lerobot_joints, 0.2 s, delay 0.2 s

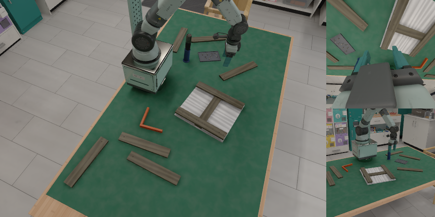R joints -15 28 7 110 -4 44 8, 409 124 244, -5 -1 -100, 29 -96 0, 66. Camera 463 -848 1108, -23 51 -83, 91 41 0
{"j1.pos": -15.2, "j2.pos": 28.3, "j3.pos": 6.8, "j4.pos": 110.5, "j5.pos": -4.4, "j6.pos": 44.2, "j7.pos": 7.6, "grip.pos": 70}

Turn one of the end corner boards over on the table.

{"j1.pos": -23.8, "j2.pos": 29.9, "j3.pos": 10.1, "j4.pos": 114.4, "j5.pos": -7.3, "j6.pos": 40.9, "j7.pos": 9.8, "grip.pos": 70}
